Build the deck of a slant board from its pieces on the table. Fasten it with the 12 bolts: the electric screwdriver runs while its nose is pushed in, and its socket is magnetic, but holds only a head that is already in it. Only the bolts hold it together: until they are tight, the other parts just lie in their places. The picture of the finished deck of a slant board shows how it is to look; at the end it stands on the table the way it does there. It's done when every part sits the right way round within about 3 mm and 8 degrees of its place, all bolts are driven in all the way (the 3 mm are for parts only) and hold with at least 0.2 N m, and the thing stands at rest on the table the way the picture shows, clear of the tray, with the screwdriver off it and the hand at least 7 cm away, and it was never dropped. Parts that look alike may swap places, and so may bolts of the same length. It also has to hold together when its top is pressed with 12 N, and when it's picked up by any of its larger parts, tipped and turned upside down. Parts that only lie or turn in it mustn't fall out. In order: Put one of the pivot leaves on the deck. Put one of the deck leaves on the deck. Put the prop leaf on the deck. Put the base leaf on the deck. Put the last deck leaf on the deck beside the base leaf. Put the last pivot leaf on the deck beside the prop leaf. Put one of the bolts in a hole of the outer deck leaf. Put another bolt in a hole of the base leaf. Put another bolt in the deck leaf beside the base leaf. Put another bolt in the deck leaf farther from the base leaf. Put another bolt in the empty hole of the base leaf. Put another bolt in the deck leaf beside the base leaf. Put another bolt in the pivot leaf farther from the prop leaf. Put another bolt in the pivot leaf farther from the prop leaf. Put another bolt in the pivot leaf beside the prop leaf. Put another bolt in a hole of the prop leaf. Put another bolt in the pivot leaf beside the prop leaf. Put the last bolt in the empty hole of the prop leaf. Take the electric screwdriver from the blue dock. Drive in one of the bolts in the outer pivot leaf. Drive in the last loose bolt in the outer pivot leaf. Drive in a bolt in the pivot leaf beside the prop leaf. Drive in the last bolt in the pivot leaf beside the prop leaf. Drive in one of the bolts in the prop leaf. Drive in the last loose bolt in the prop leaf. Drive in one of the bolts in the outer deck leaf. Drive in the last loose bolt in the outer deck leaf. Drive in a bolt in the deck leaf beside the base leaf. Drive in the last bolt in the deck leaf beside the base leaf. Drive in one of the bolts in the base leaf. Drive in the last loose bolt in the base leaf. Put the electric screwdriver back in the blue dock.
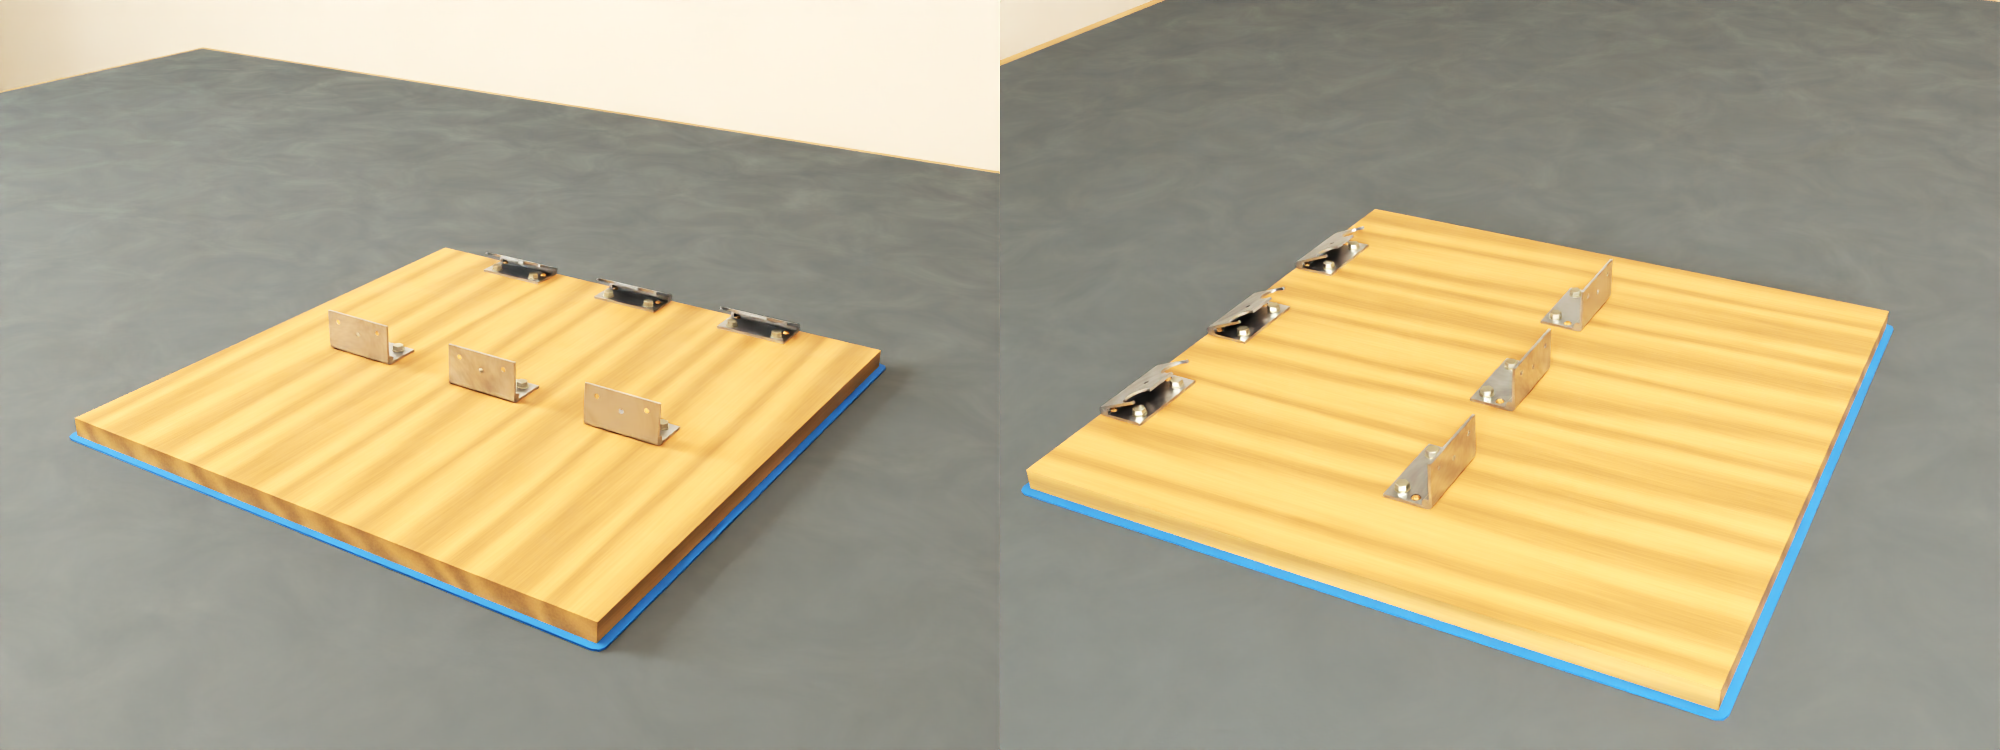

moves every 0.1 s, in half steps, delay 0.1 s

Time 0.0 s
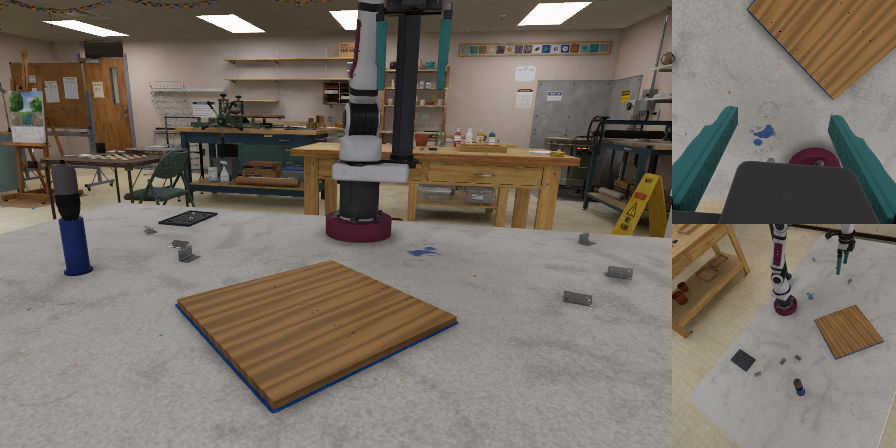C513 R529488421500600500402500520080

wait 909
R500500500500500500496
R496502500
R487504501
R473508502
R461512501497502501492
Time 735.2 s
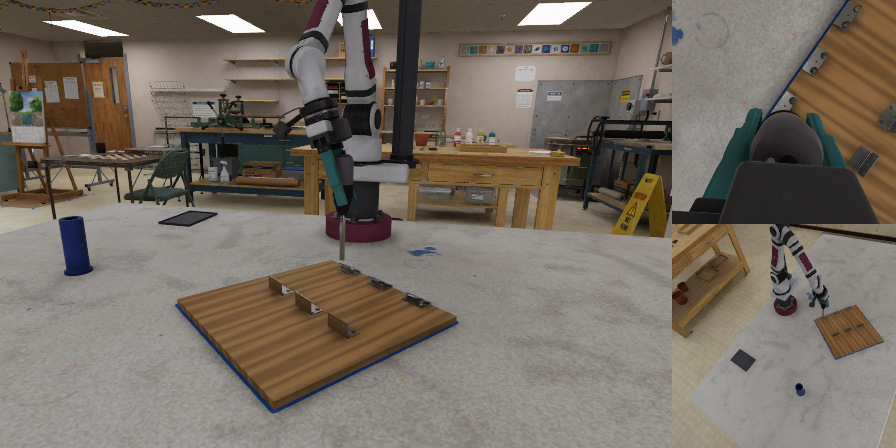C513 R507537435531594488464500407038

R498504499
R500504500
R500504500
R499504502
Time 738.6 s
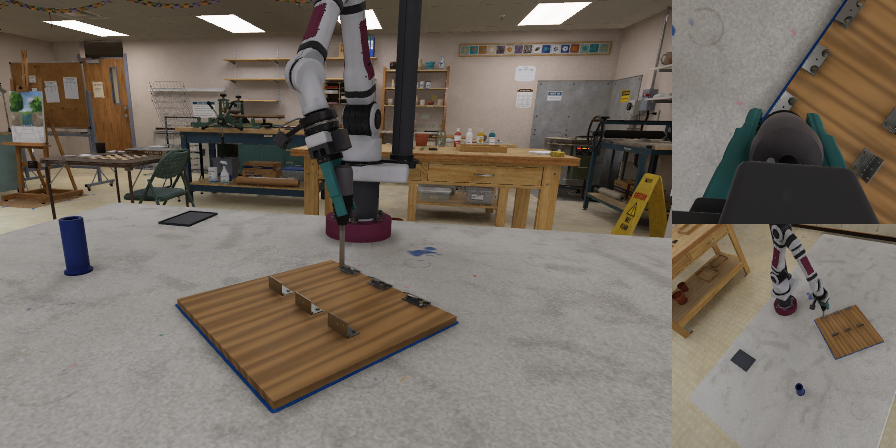C513 R506541435531594488464500407038

hold
hold
R500506500
hold
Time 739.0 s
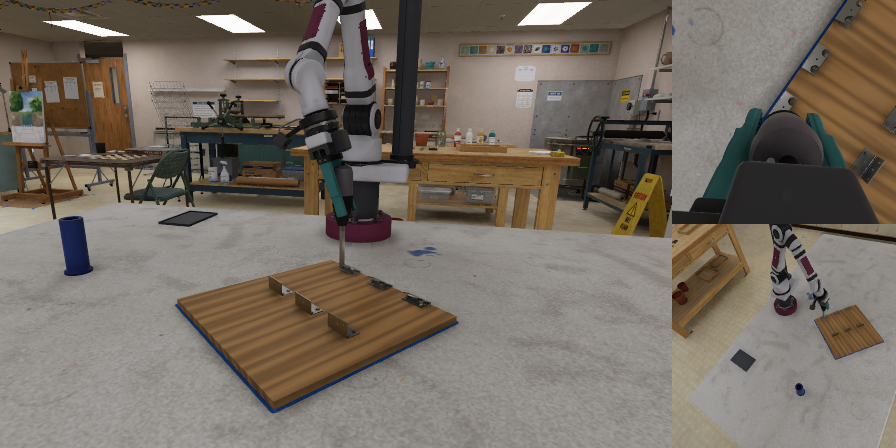C513 R506541435531594488464500407038

hold
hold
hold
R500506500
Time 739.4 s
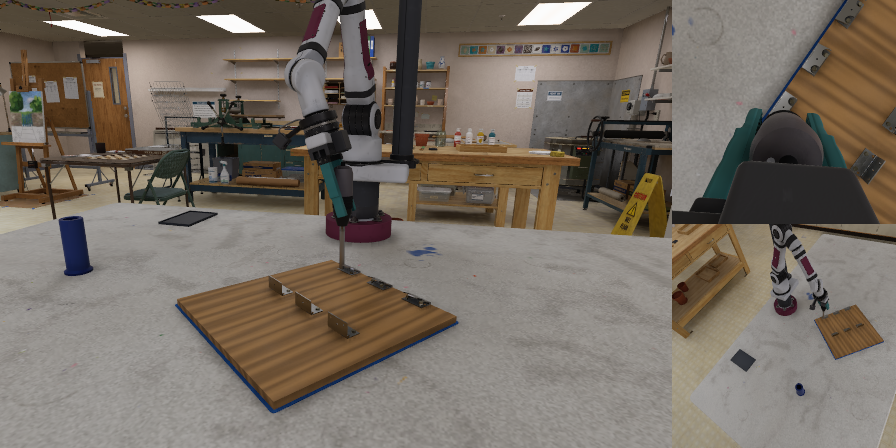C513 R506541435531594488464500407038

hold
hold
hold
hold
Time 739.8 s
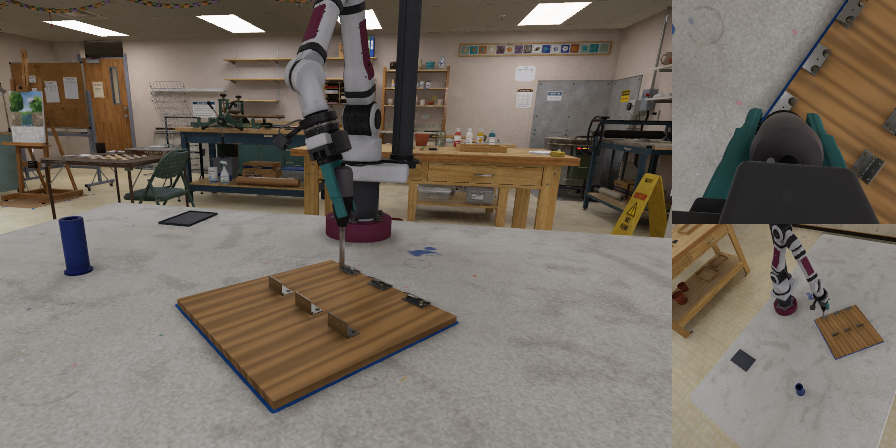C513 R506542435531594488464500407038

hold
hold
hold
hold
hold
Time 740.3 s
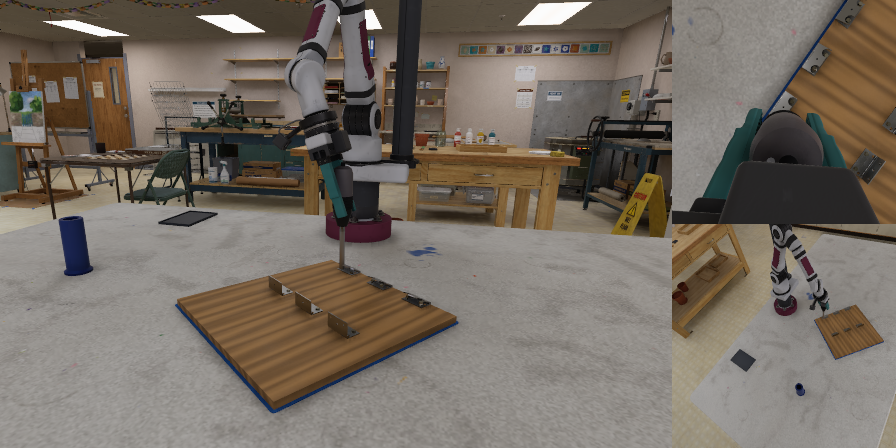C513 R506542435531594488464500407038

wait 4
R500504500
R500498500
R500490500
R501480498
R504472495
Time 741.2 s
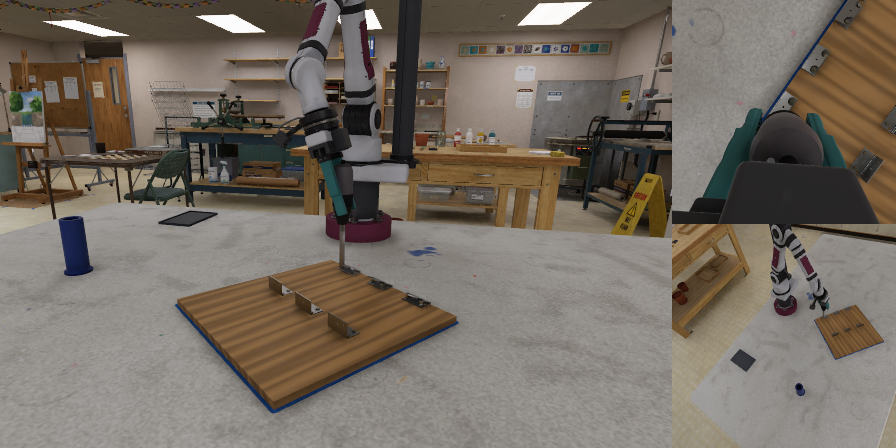C513 R506540435531594488464500407038

R511470485497500501500
R518474473
R528478460497500501500
R536484450
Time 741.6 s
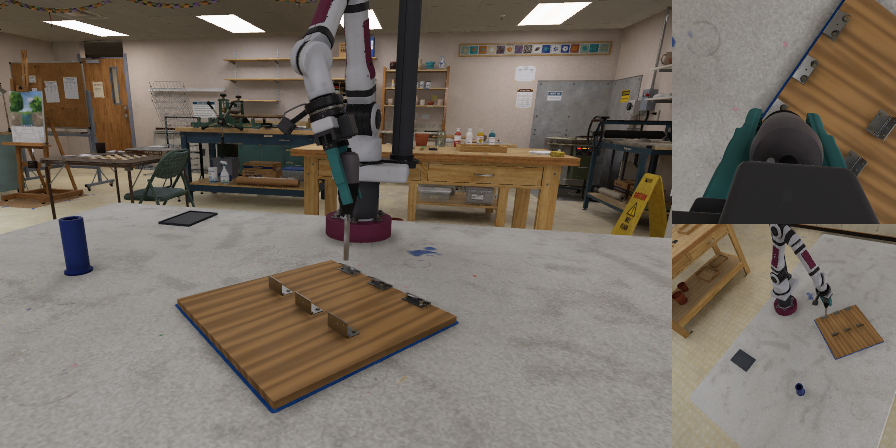C513 R510534429529595487464499407038

R537494448
R535500454501502498500
R530506465
R522508474
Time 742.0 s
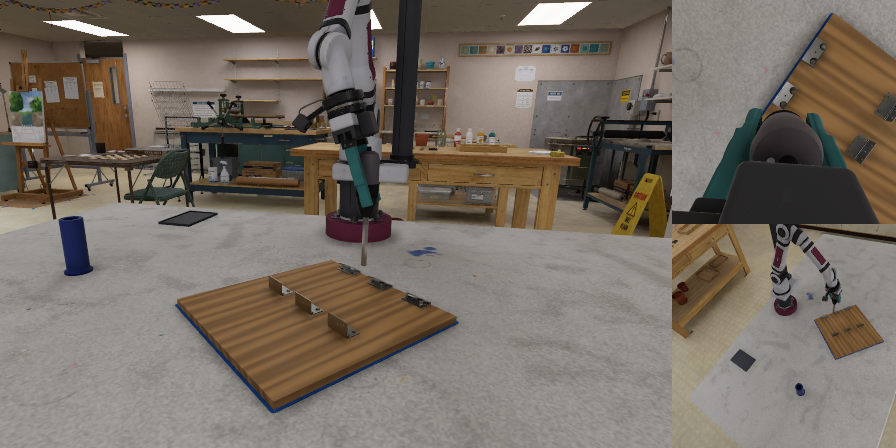C513 R518534419529595488463500407038

R513510486501500498500
R504510495
R501506498
R500504500
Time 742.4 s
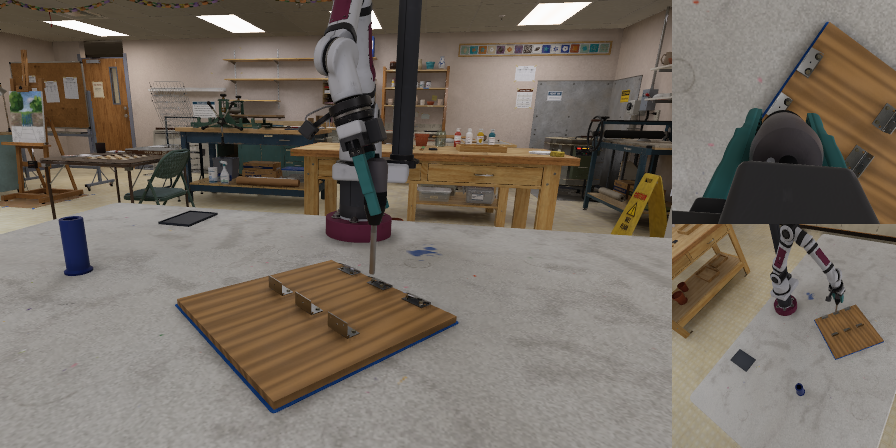C513 R520536417530595488463500407038

R500502500
hold
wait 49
R500496500
R500494500
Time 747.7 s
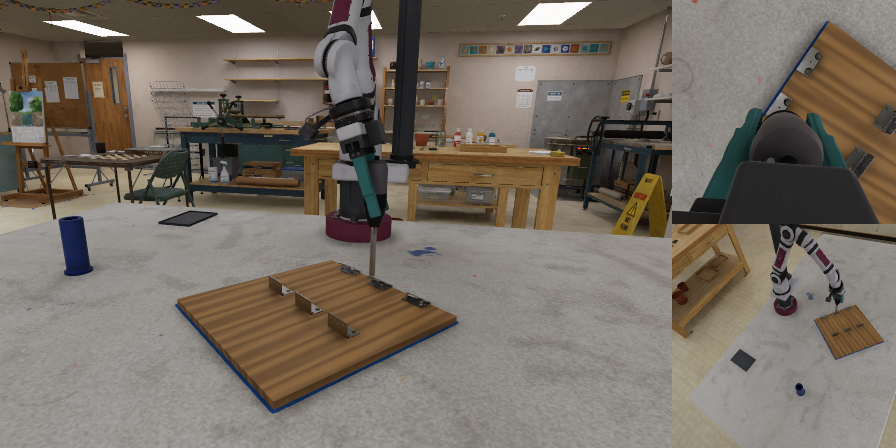C513 R520537417530595488463500407038

R503490497
R510486491
R515490485
R519496482498500499500
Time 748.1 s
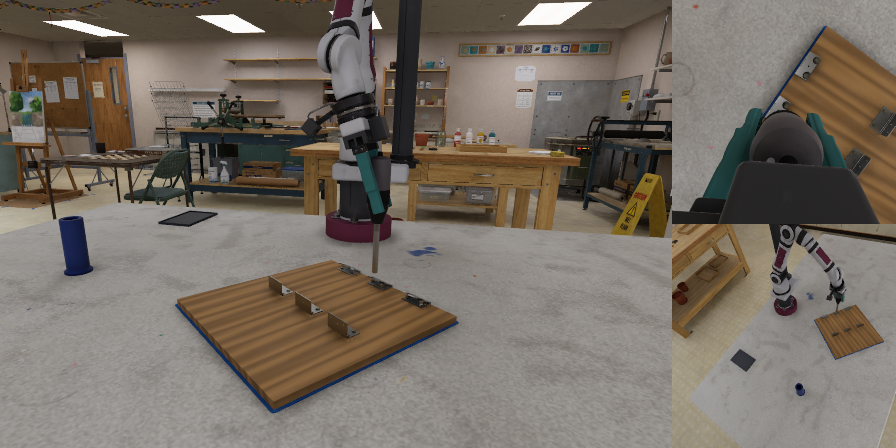C513 R522535415530595489463500407038

R517504485
R508508492
R502508496
R500506500
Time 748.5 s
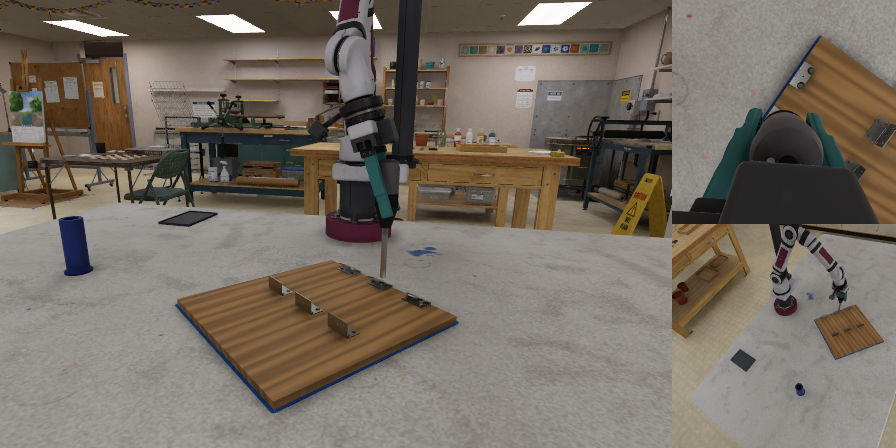C513 R524537413530595488463500407038

hold
hold
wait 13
R500500500
R499504502
